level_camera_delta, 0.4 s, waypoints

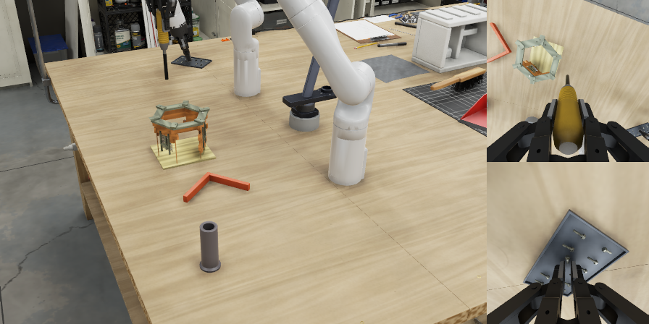R -236 795 2213, 25 97 5, -17 0 98, 8. L -234 455 1550, 0 100 1, -66 -1 75, 30. Camera 827, 0 51 86, 100 0 0

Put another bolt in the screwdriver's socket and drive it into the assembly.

R500503499500500500492 L500499500500500500470
